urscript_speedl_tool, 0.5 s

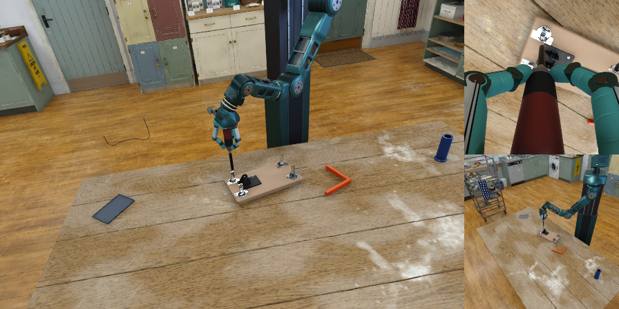R -83 655 1029, -2 100 1, 97 2 25, 24, tips 0 -21 152, 16 10 151, -18 10 152. Base. Camera 870, -6 56 82, 99 11 0

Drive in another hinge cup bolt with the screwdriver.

speedl(in_tool([0.000, 0.041, 0.045, 0.01, 0.00, 0.00]), a=5)
rq_move(239)
set_thumb([0.000, 0.000, 0.000])
set_index([0.000, 0.000, 0.000])
set_middle([0.000, 0.000, 0.000])
set_base([0.000, 0.000, 0.000])
